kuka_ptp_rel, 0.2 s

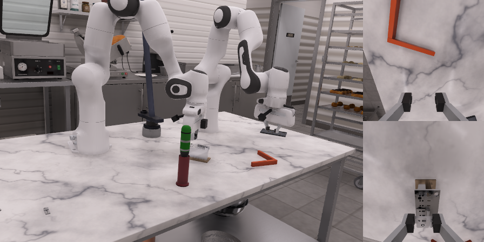R joints 48 10 -1 146 0 24 -163, 369 -28 863, 0 0 -100, -50 87 0, 27. L joints 0 7 4 145 -1 28 -85, 521 328 890, 0 0 -100, -100 -1 0, 36. Camera 1328 -910 1257, -74 62 -25, 63 77 6

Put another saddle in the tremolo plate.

R: PTP_REL {A1 -0.31, A2 2.55, A3 0.25, A4 -0.56, A5 -0.11, A6 -1.54, A7 -0.20}
R: GRIP(0.0)
